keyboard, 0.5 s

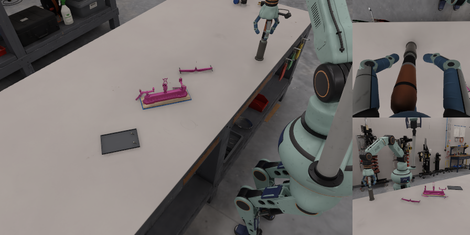R 446 684 1234, 5 100 0, -92 4 -39, 59, tips 0 -38 147, 33 19 146, -32 18 146. Base. Camera 836, 0 73 69, 100 1 0

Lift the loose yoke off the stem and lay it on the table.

> r55 s1
